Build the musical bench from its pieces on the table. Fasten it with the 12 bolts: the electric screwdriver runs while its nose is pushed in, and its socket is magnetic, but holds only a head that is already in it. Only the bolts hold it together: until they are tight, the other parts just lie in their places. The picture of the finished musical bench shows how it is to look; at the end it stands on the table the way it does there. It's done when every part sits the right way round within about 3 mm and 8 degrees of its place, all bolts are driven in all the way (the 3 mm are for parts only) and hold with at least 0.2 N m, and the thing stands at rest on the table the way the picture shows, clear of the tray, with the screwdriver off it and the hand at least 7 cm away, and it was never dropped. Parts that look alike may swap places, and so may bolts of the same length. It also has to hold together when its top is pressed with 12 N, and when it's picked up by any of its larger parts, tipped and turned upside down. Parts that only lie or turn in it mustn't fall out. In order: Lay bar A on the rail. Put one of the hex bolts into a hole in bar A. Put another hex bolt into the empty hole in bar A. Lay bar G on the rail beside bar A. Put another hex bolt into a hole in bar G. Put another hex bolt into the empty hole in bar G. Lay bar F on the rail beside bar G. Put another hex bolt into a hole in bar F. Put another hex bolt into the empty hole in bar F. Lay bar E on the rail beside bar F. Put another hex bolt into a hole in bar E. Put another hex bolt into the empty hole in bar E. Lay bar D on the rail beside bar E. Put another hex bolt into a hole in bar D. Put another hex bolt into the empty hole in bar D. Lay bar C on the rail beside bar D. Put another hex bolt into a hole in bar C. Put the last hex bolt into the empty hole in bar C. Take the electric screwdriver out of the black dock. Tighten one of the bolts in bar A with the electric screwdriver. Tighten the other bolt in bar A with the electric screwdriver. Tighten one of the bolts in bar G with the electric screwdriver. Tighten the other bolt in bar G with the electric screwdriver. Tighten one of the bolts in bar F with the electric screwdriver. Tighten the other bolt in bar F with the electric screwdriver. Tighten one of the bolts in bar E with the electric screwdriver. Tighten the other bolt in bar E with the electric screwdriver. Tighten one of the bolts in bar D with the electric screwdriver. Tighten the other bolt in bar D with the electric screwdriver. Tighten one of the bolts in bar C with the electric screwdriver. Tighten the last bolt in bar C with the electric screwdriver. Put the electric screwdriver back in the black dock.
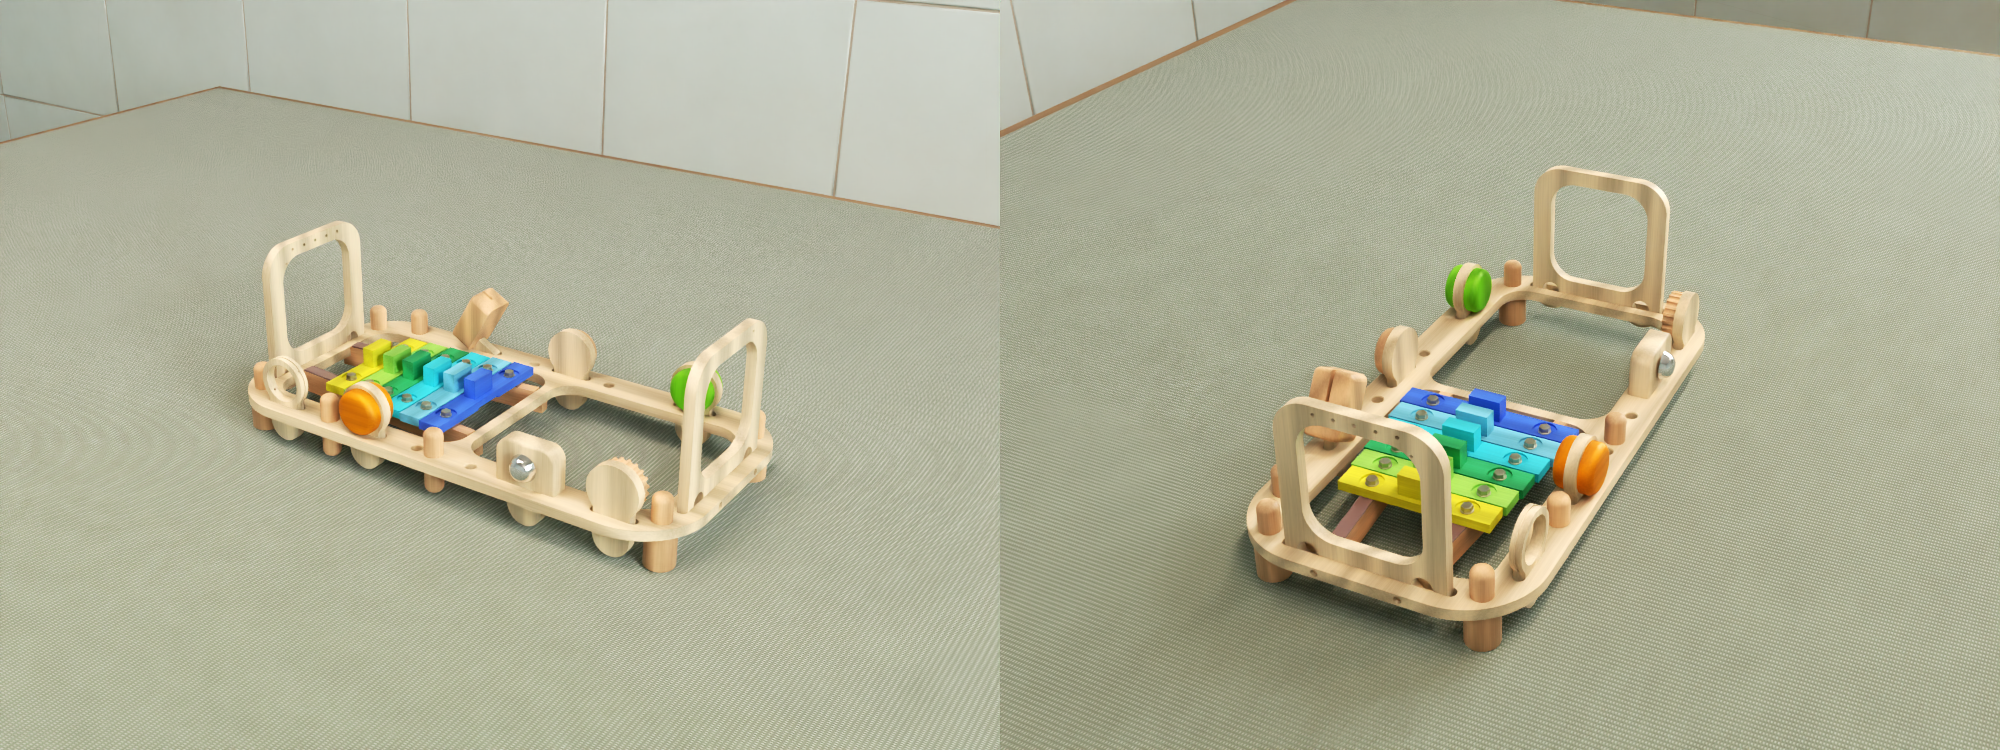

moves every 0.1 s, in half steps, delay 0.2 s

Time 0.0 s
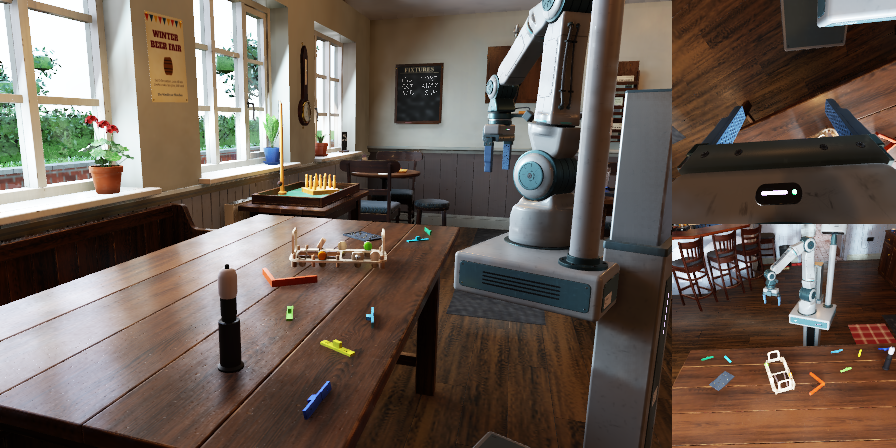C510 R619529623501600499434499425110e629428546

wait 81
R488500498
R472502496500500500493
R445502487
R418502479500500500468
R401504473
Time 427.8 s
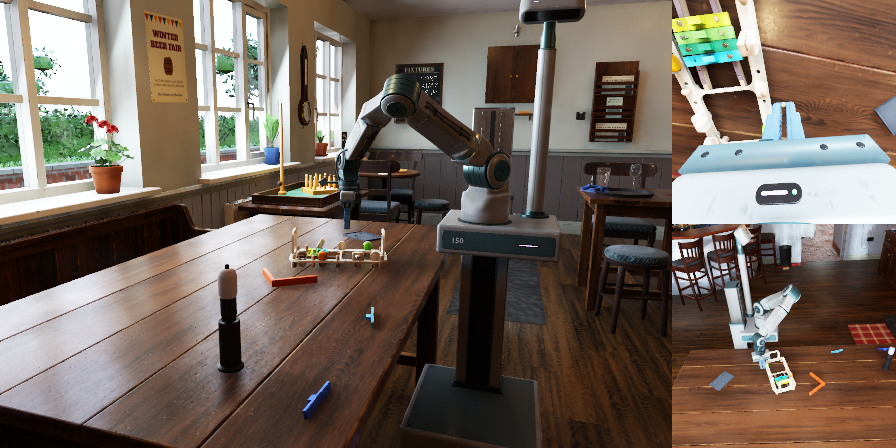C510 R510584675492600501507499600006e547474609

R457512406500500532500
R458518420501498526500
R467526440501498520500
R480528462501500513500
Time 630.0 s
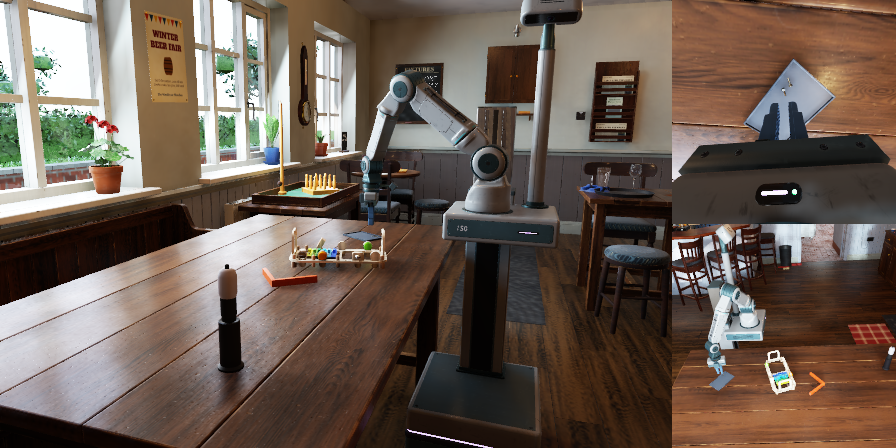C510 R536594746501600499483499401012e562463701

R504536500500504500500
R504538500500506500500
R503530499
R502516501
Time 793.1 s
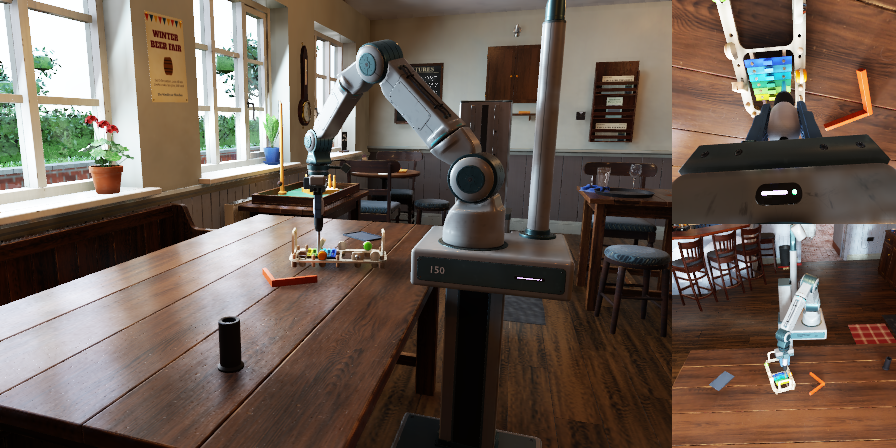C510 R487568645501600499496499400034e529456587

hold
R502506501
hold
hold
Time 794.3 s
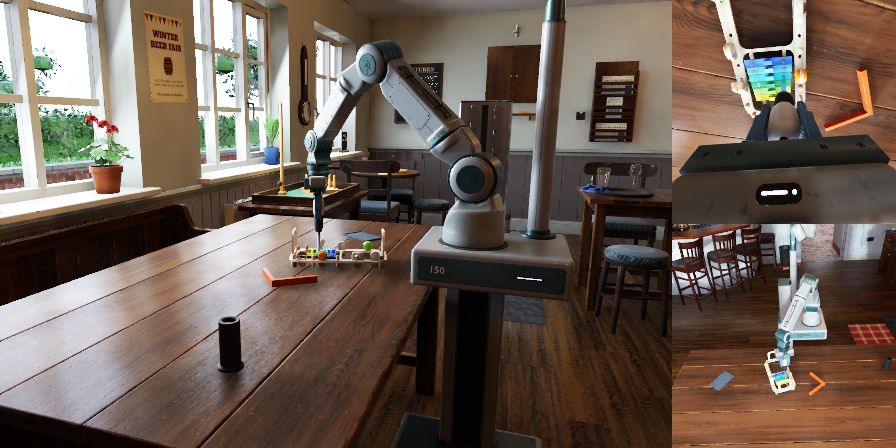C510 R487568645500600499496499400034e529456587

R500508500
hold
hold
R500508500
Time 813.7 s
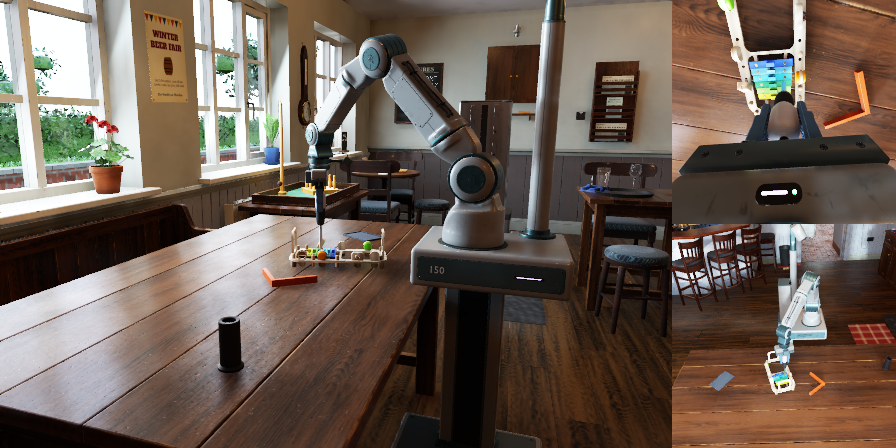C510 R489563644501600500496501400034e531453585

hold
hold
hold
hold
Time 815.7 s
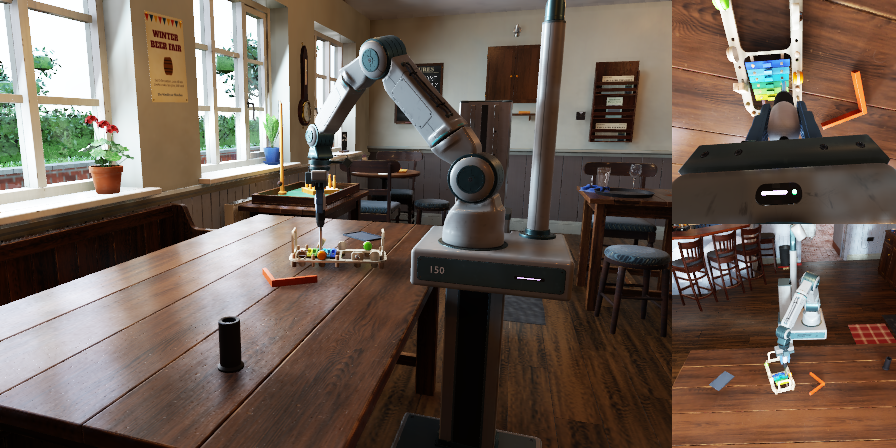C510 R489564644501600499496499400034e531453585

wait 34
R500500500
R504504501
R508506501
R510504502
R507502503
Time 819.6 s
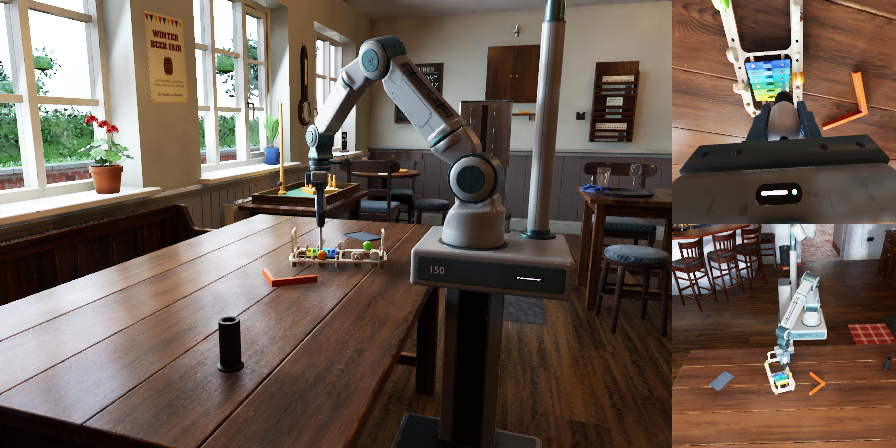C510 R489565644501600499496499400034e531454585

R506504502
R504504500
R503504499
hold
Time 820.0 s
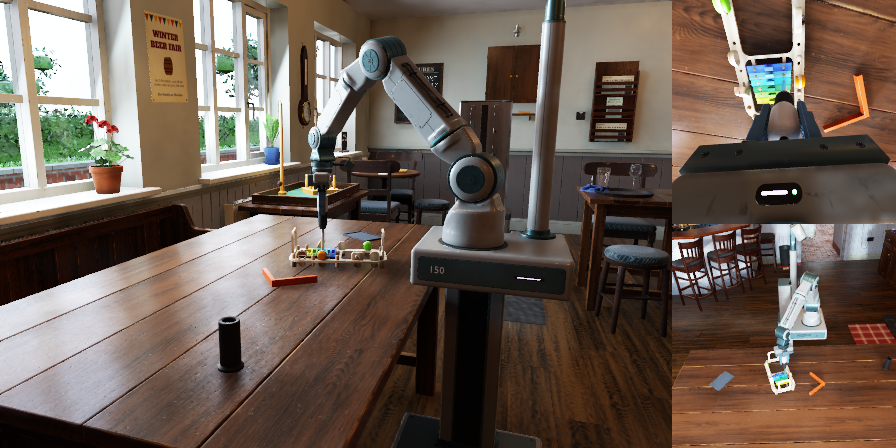C510 R491566644501600499496499400034e531454586

R502502501
R502504501
R501506498
R501508498
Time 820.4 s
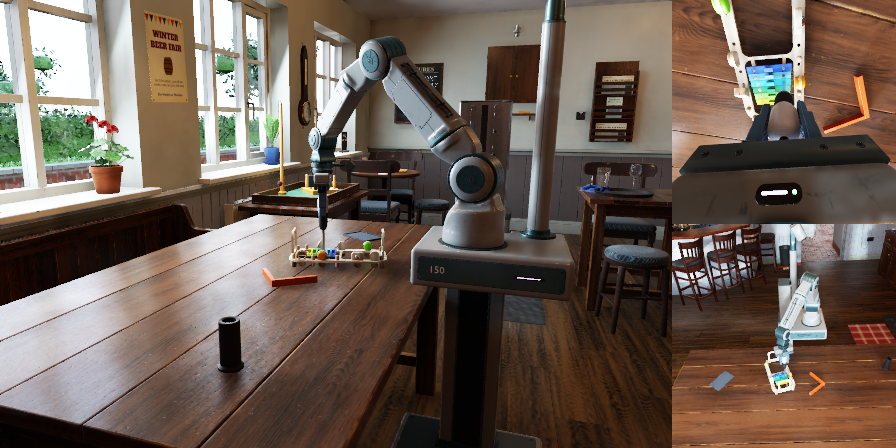C510 R491566644501600499496499400034e531454586

R501508498
R503508499
hold
R502508501
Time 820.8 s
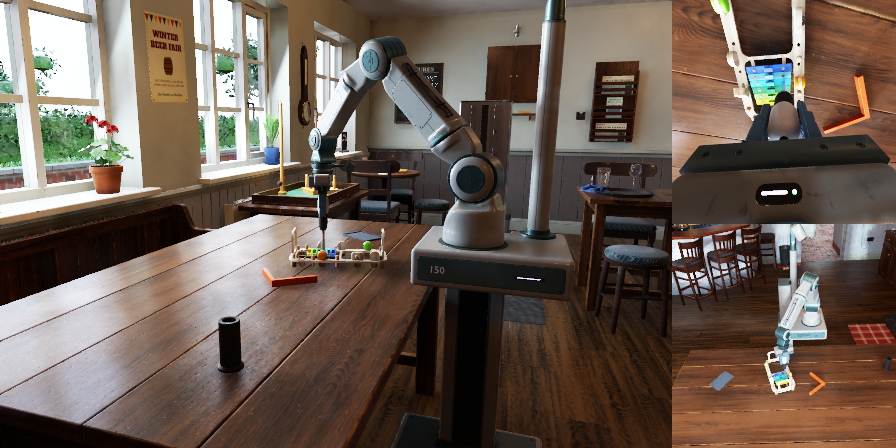C510 R491567644500600499496499400034e531454586

hold
R500508500
R502508501
R502508501
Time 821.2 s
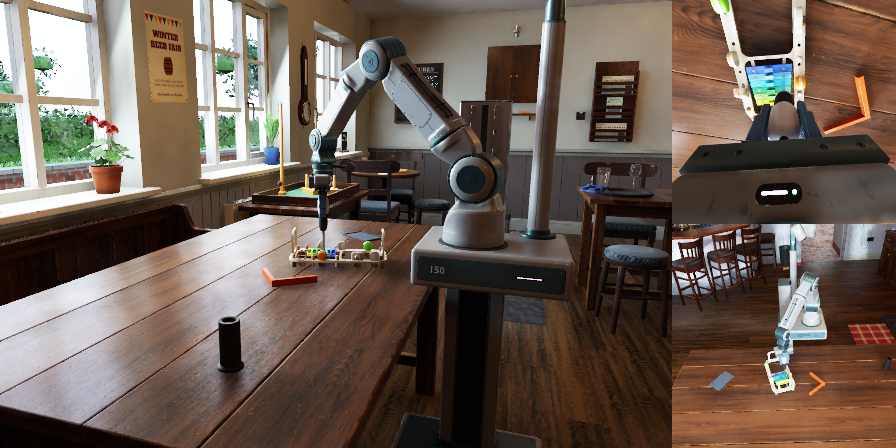C510 R491567644501600499496499400034e531454587

R502510501
hold
hold
hold
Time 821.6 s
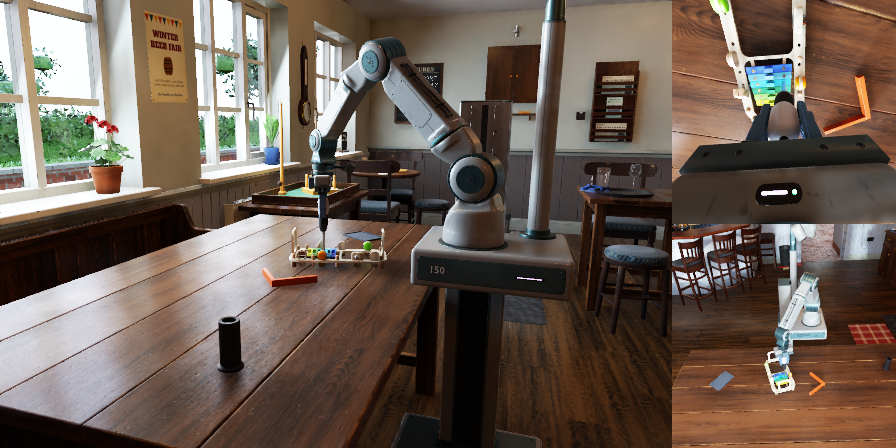C510 R491568645501600499496499400034e531454587

hold
hold
hold
R501508498
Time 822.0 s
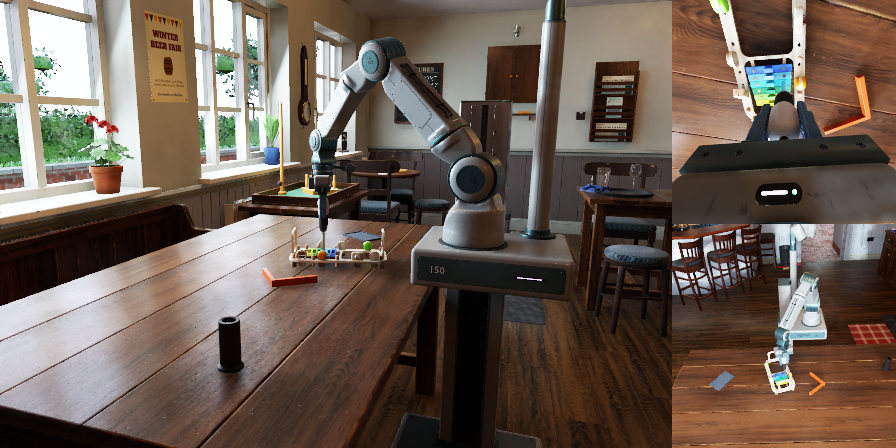C510 R491568645501600499496499400034e531454587

R501510498
hold
hold
R502508501
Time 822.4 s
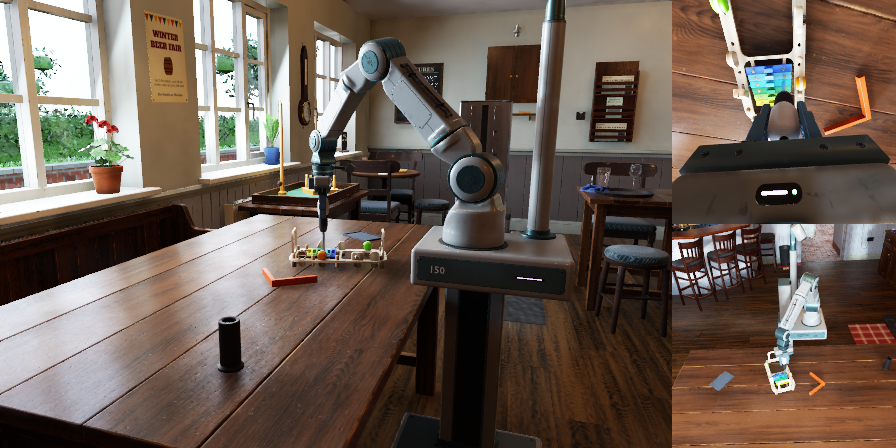C510 R491568644501600499496499400034e530454587

hold
hold
hold
hold
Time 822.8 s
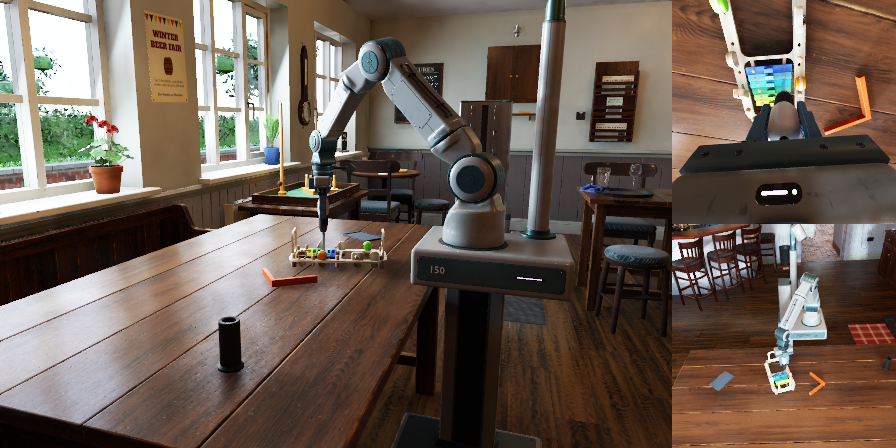C510 R491568645501600499496499400034e530454587

R503508499
hold
hold
hold
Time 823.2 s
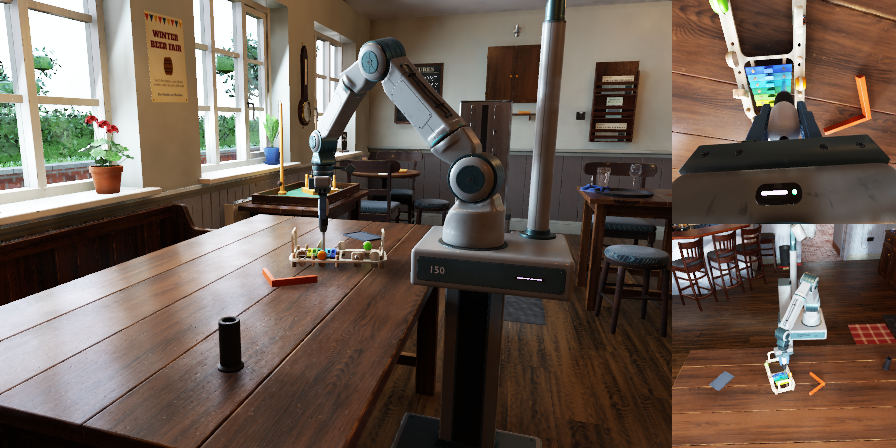C510 R491568644500600499496499400034e531454587

hold
hold
hold
R503508499
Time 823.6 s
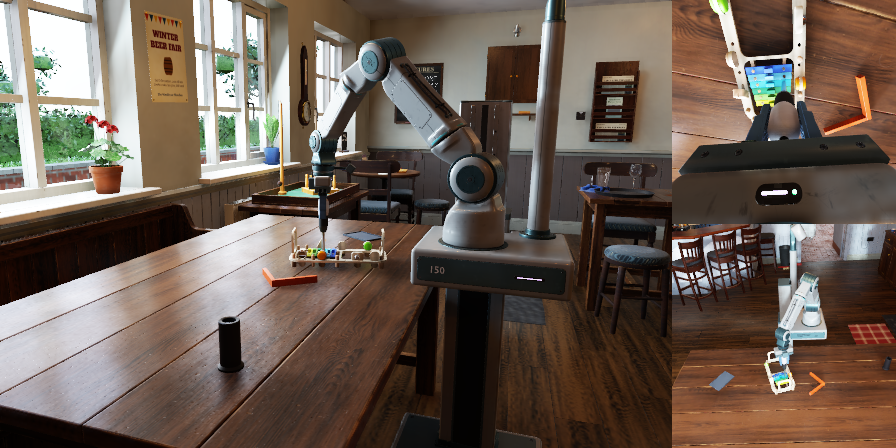C510 R491568644500600499496499400034e531454587

hold
R503508499
hold
R503510499
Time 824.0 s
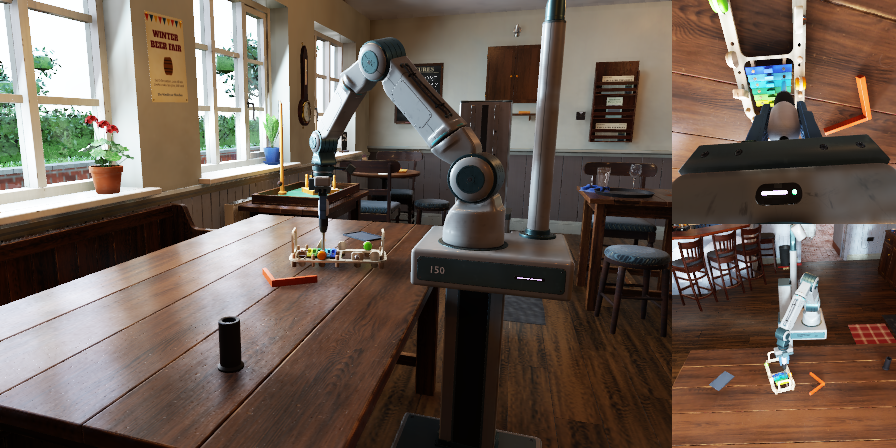C510 R491568644500600499496499400034e531454587

hold
hold
hold
hold
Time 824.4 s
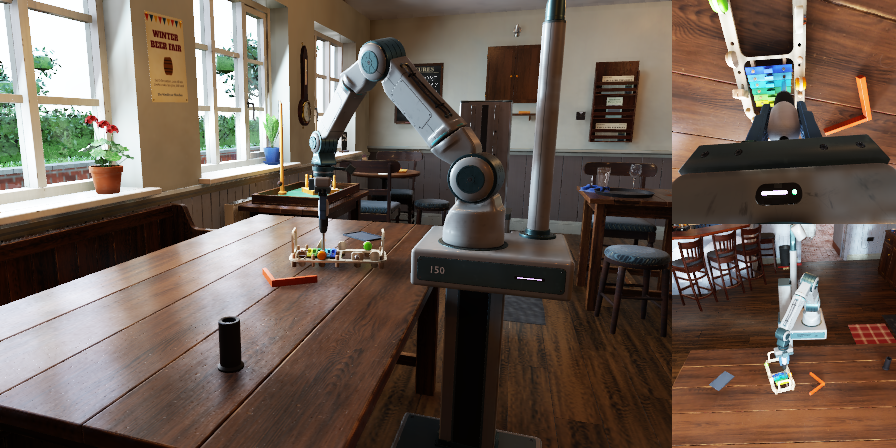C510 R491569644500600499496499400034e530454587

hold
R500508500
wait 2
R503508499
hold
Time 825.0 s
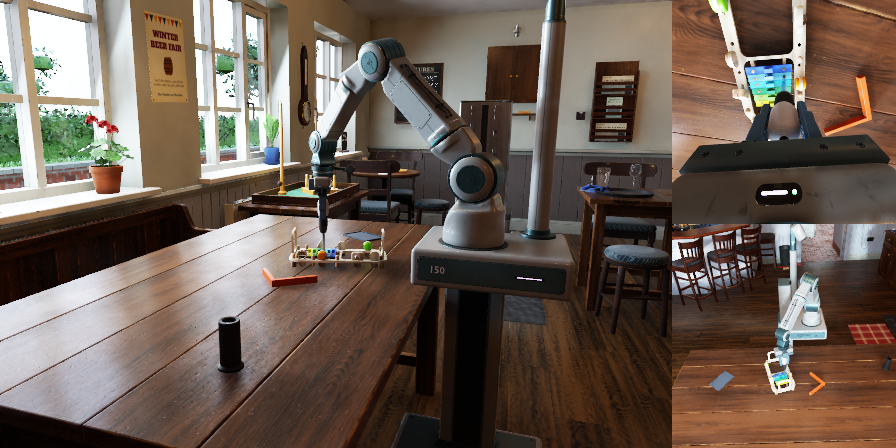C510 R491569644501600499496499400034e530455587

hold
hold
hold
hold
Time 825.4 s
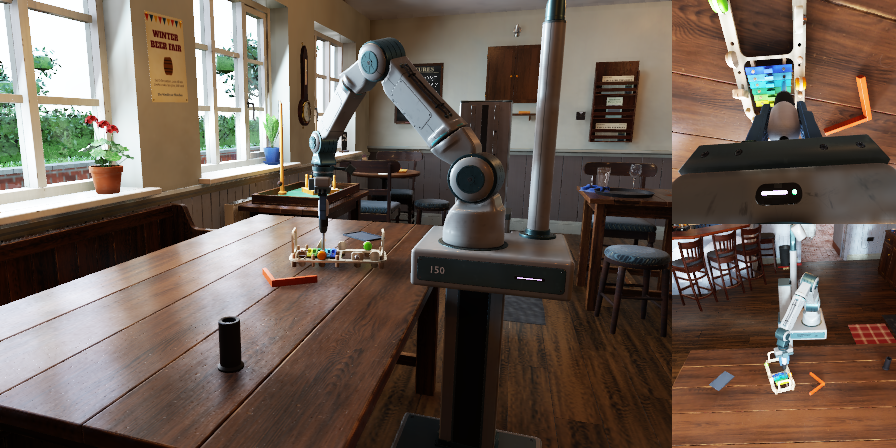C510 R491569644501600499496499400034e530455587

hold
R500506500
R499502502
R499500502
R499500504498500499500
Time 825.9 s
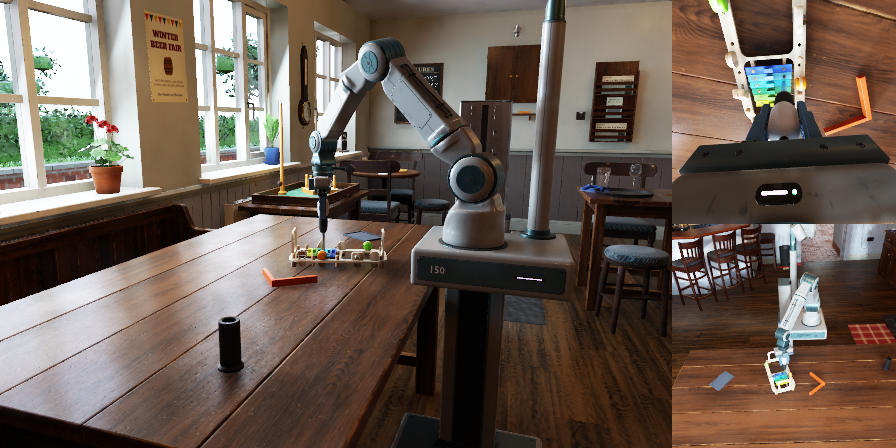C510 R491568645501600499496499400034e530455587

R501500509493500502500
R502500518484500502500
R503500527478500502500
R499504536471500502500
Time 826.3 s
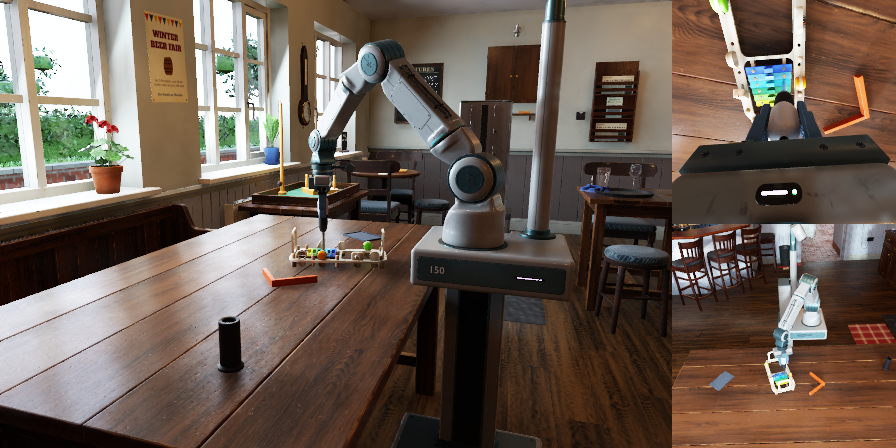C510 R491568646500600492496492400034e531456591

R499506540467500502500
R502510539465500502500
R502510533471500504500
R503506525480500503500
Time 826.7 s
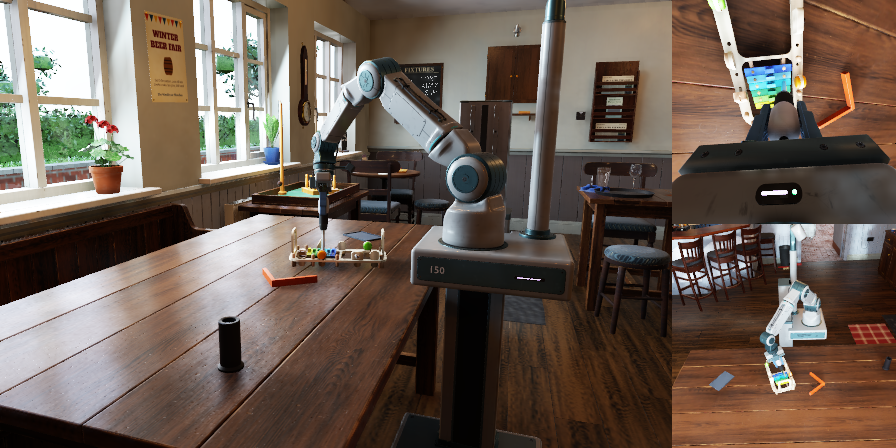C510 R491568653500595470496470405034e530464603

R503500514489502502500
R502494507
R500486500503500499500
R501476496511500498500
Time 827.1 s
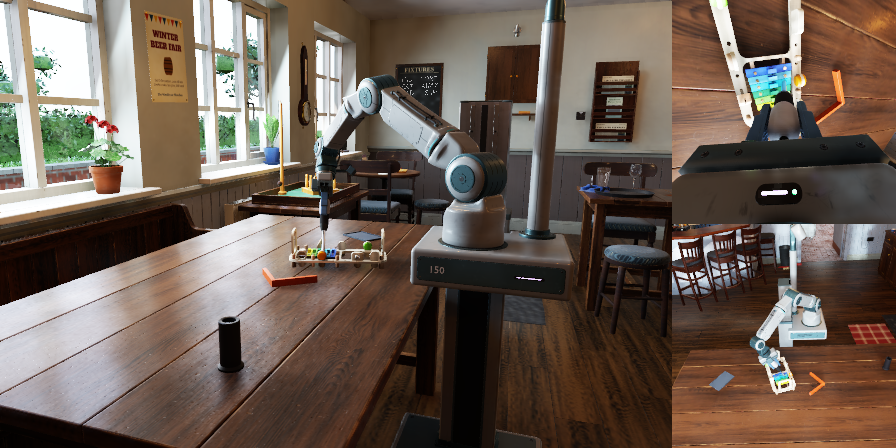C510 R492570657498590457496457410034e531474614

R503472493520500499500
R505472493529500498500
R504476500535500498500
R505482508536500497500
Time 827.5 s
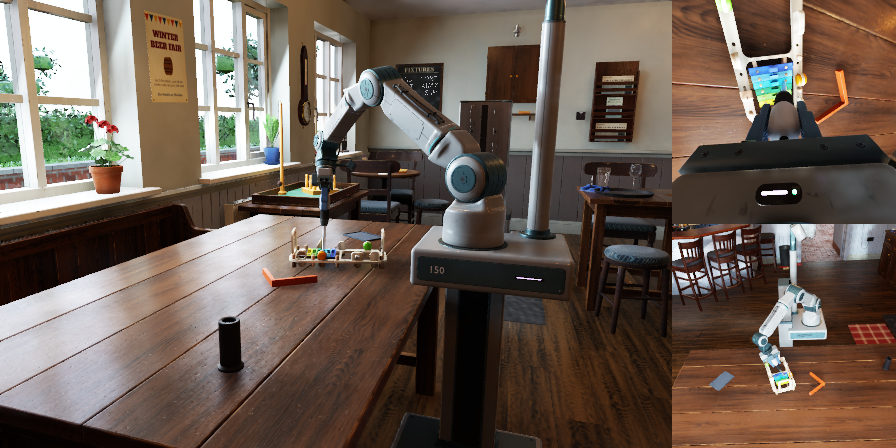C510 R492565656499595470496470405034e532466606

R506490513533500498500
R504500512527498497500
R503504508520500499500
R502506505511500498500
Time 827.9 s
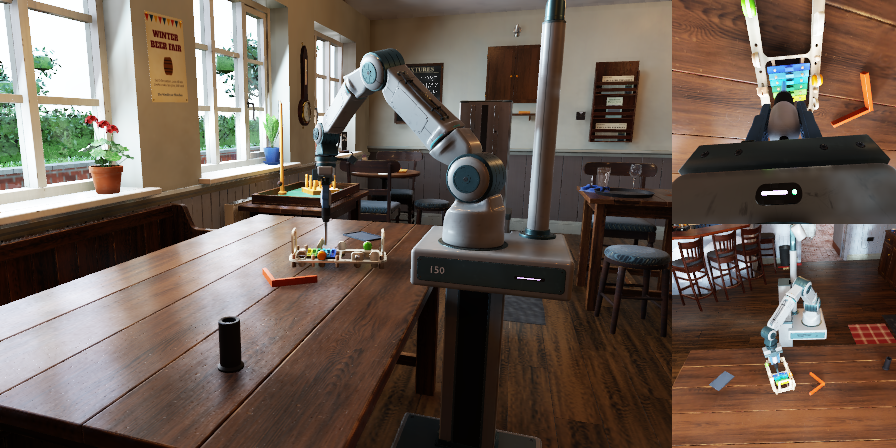C510 R493563658500600491496491400034e532460598

R502504505
hold
R500500500502500501500
hold
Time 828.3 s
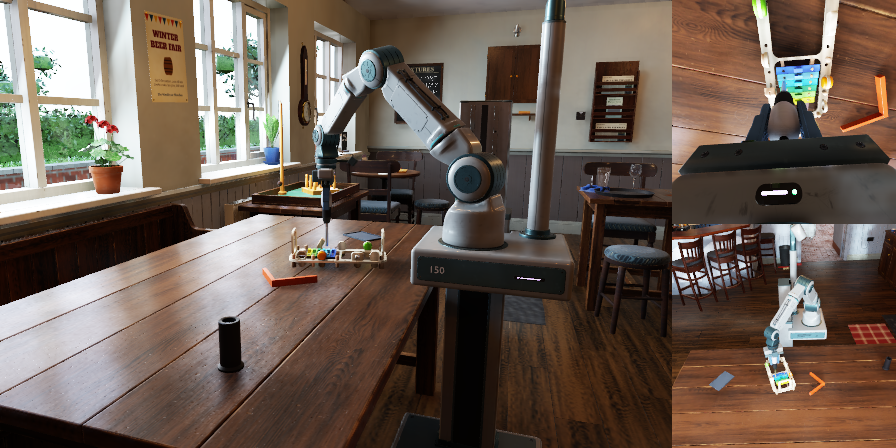C510 R493564660501600499496499400034e531458595

hold
hold
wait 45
R504500500
R507502498
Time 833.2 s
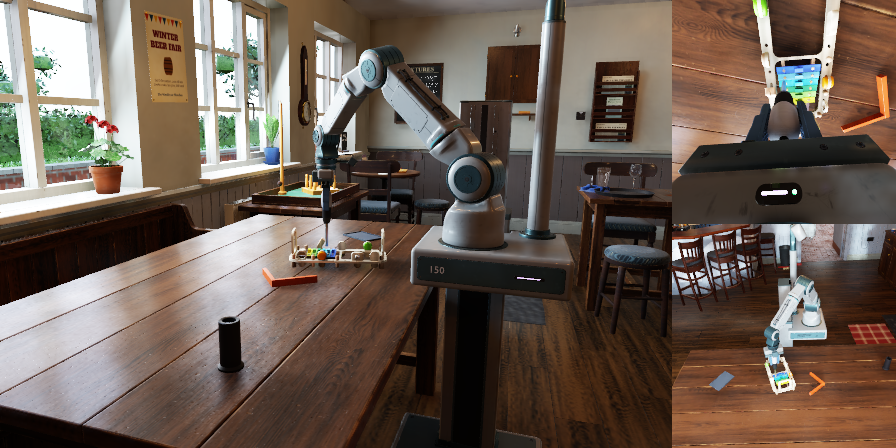C510 R493564660501600499496500400034e531458595

R509504499
R509504499
R507504498498500499500
R503502497
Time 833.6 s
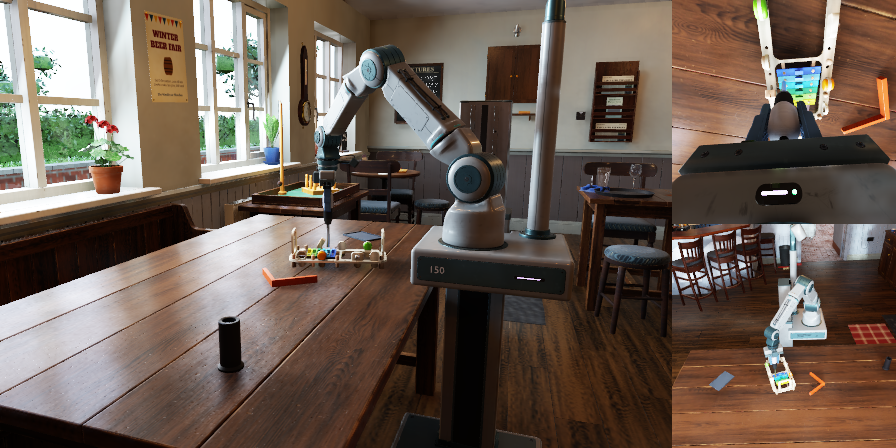C510 R495565660501600500496500400034e531458595

R501502498
R501502498
R503504499
hold
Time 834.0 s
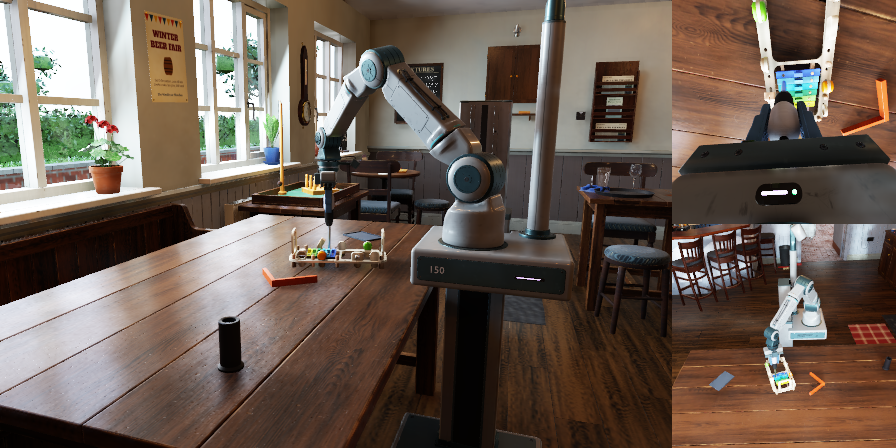C510 R495566659501600499496499400034e531458595

R501506498
R501508498
hold
R503508499
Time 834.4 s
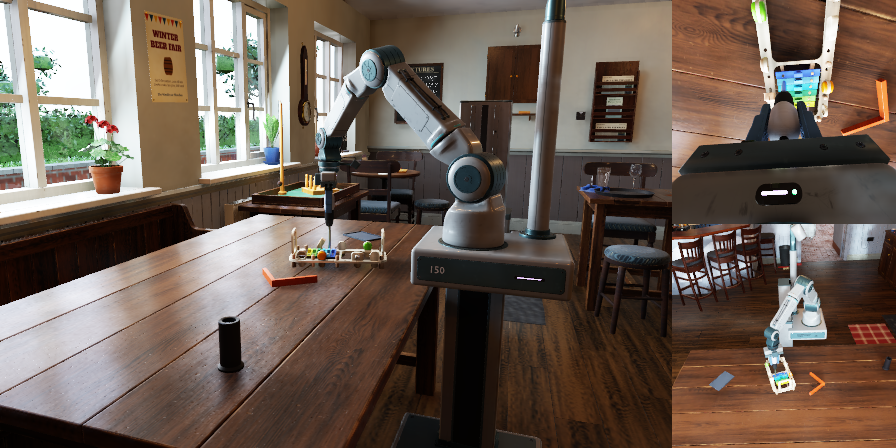C510 R495566659501600499496499400034e532458595

hold
hold
R503508499
hold
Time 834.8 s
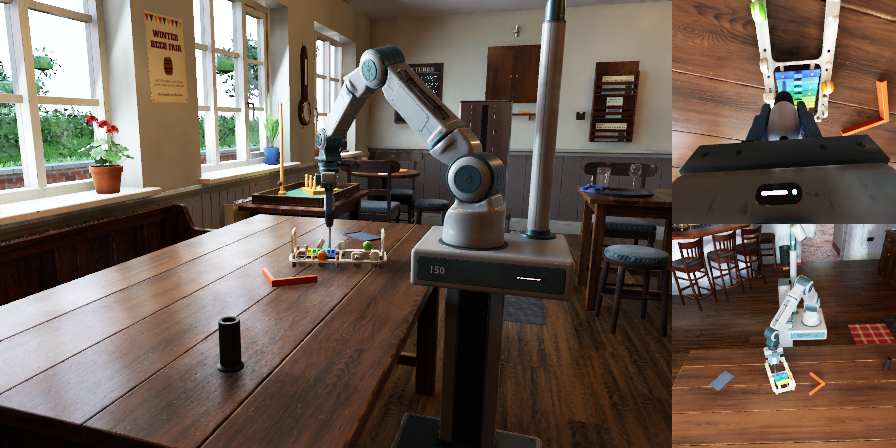C510 R496567659501600499496499400034e532458595

R501506498
R501506498
R501508498
R503508499
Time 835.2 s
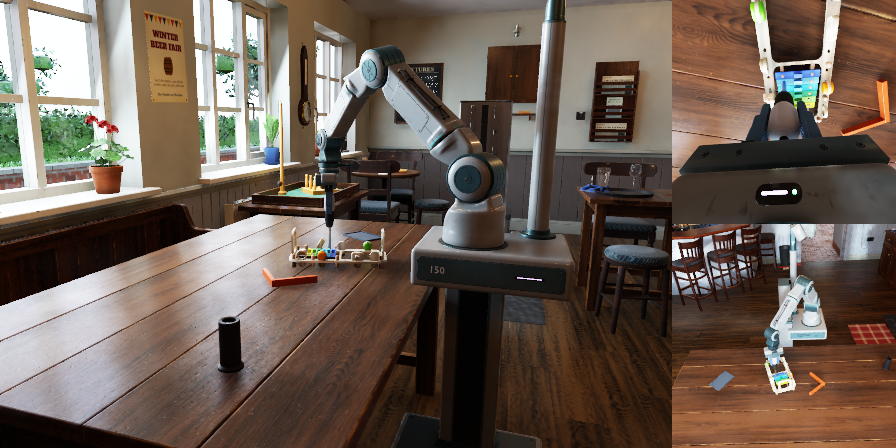C510 R496567659501600499496499400034e531458595

hold
hold
hold
hold
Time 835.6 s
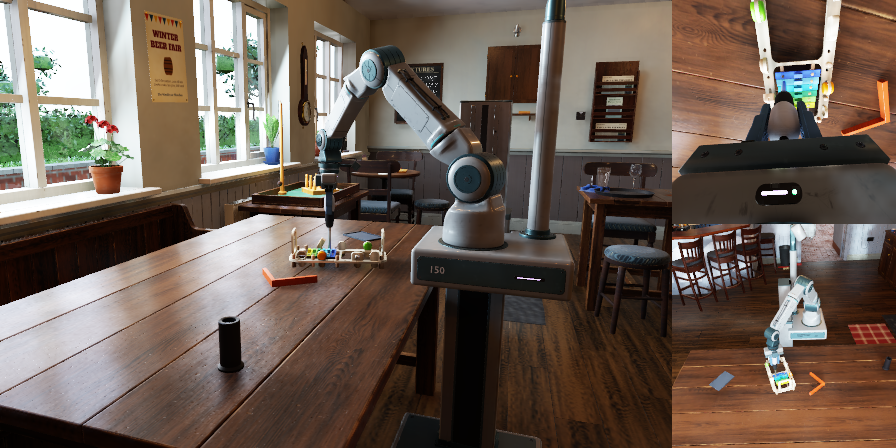C510 R496567659500600499496499400034e532458595

hold
hold
R503508499
R503510499
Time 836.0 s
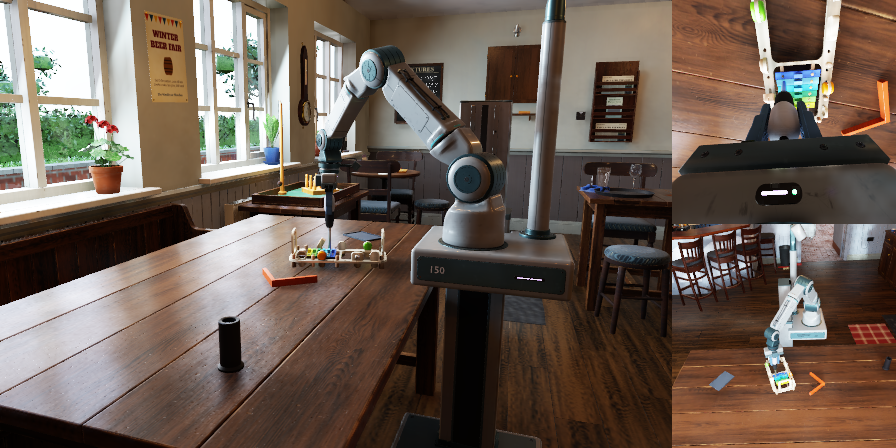C510 R496567659500600499496499400034e532458595

R503510499
hold
hold
R503510499
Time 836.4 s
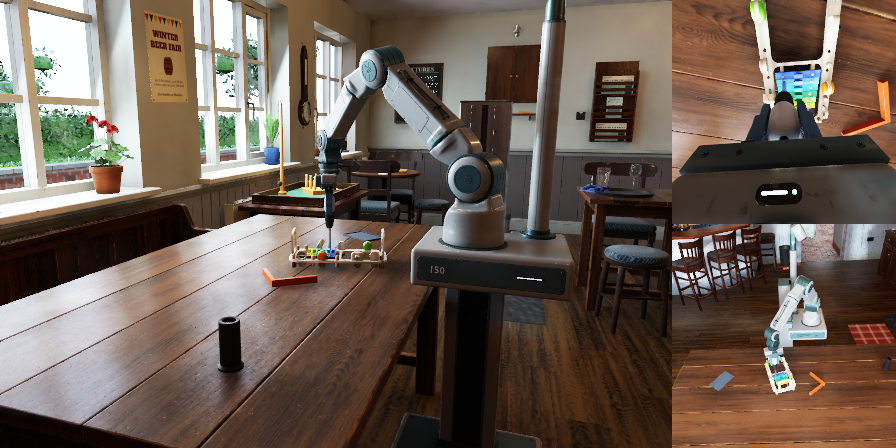C510 R496568659500600499496499400034e531458595

hold
hold
hold
hold
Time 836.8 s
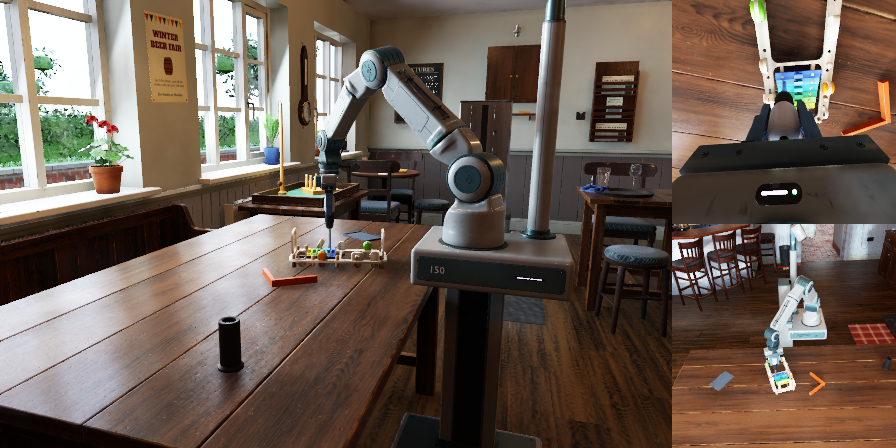C510 R496568659500600499496499400034e531458596

hold
R501510498
R500510500
hold
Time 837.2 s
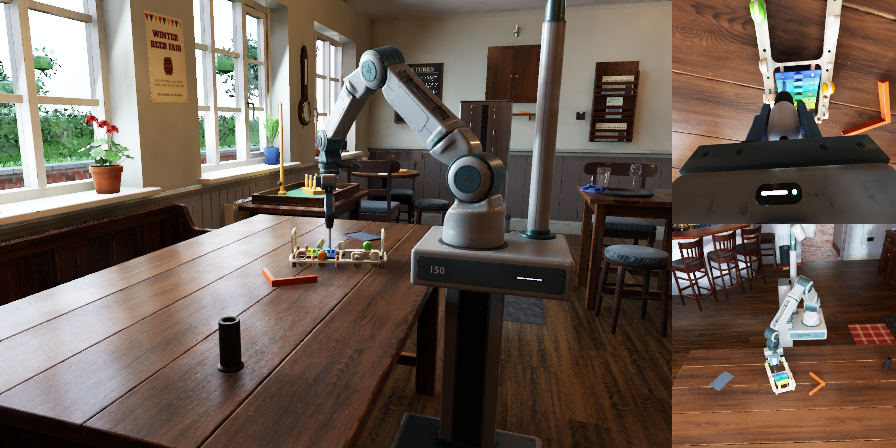C510 R496568659500600499496499400034e531458596

R503508499
hold
R503508499
hold
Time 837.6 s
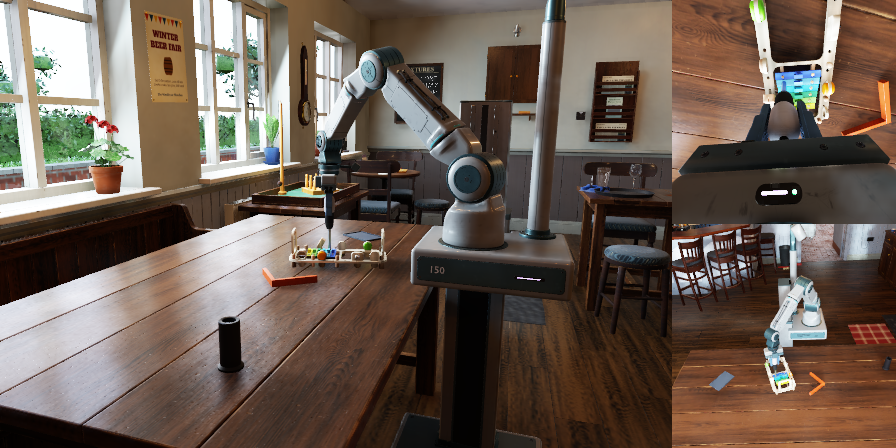C510 R496568659500600499496499400034e531459596

hold
R502510501
hold
R501510498
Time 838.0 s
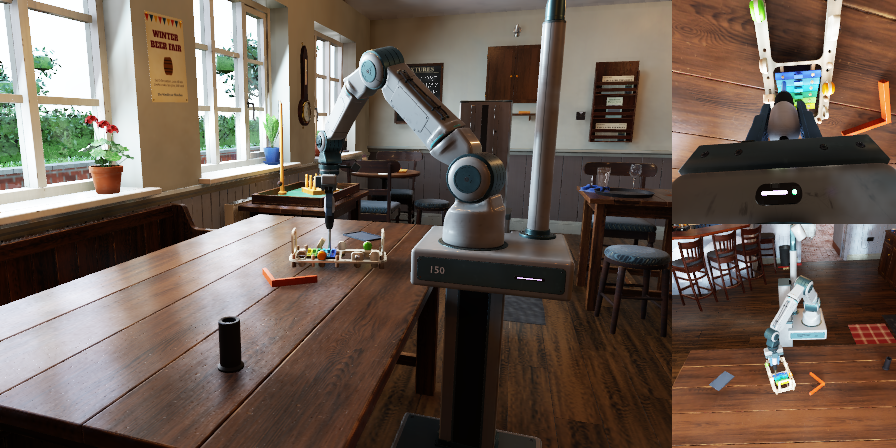C510 R496569659501600499496499400034e531459596

hold
hold
hold
hold
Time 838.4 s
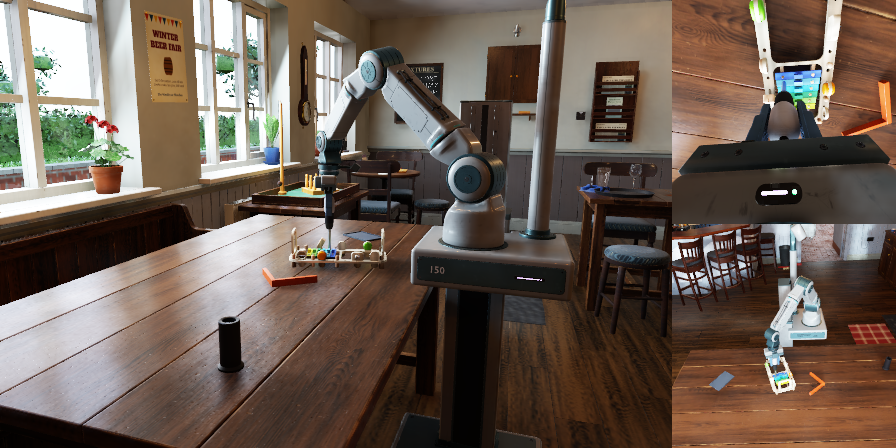C510 R496569659501600499496499400034e531459596

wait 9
R501508498
R498504499
R498498499
R499498497503500499500
R500498494504500500500
R501500487513500501500
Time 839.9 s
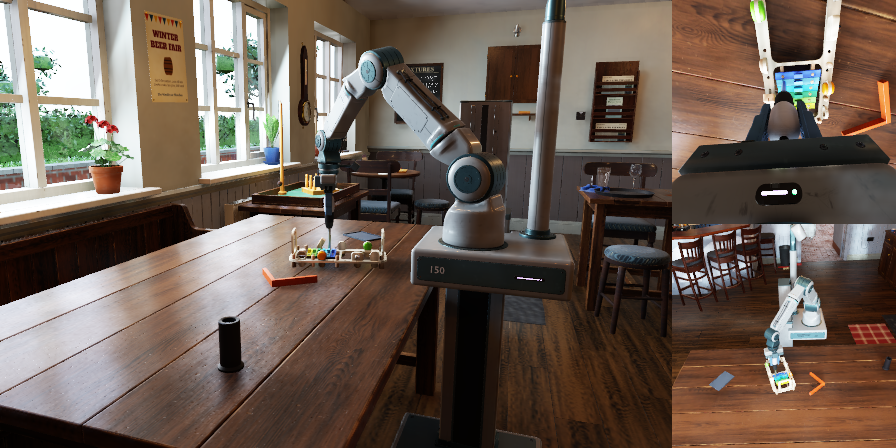C510 R495568659501600500496500400034e531458595

R499500480520500499500
R498502471529500498500
R498506467534500496500
R499508463536500497500
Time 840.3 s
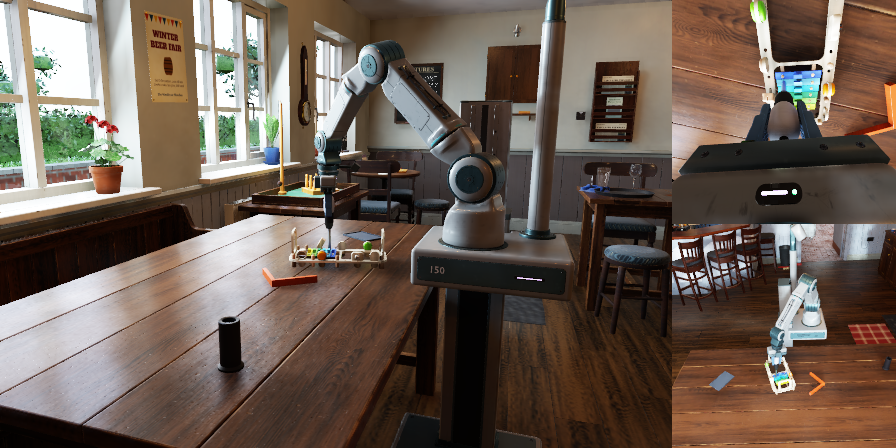C510 R495568656502599511496511401034e531456590

R499510463535500498500
R499508470526500499500
R498502478515500499500
R500496489
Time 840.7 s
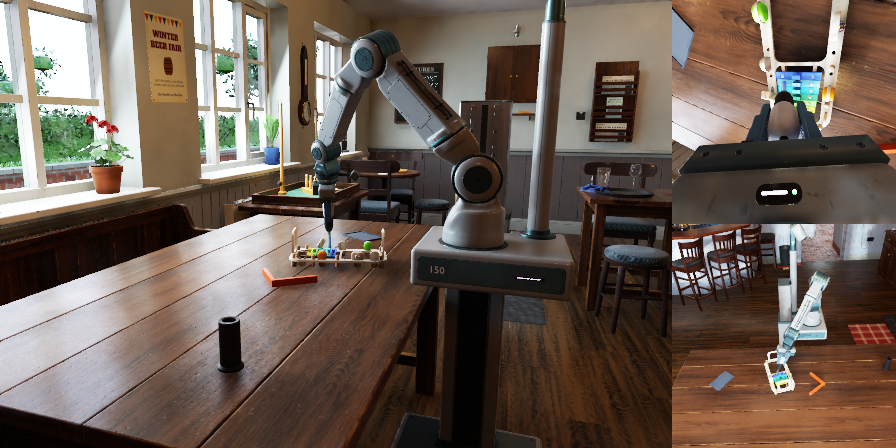C510 R495570648503592539496539408033e524454568

R500490494
R500480500494500500500
R499474504485500501500
R498472506474500501500
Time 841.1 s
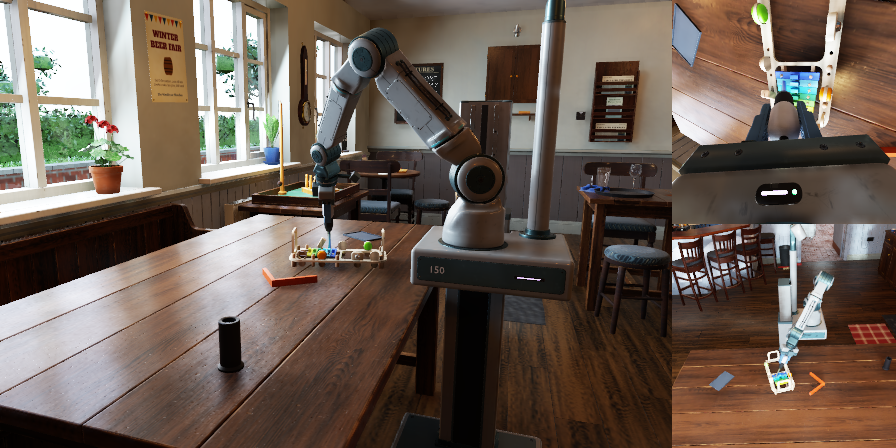C510 R495569647504591541496541409034e523453566

R497474501465500502500
R493480491463500503500
R492488486464500503500
R492496486471500504500
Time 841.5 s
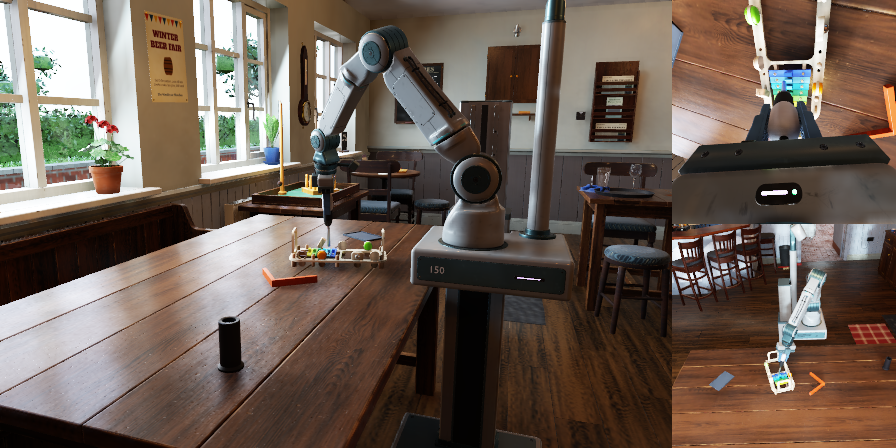C510 R494563646503598518496518402033e532450577

R495502492478500502500
R496506494485500501500
R498508495
R499504497497500501500
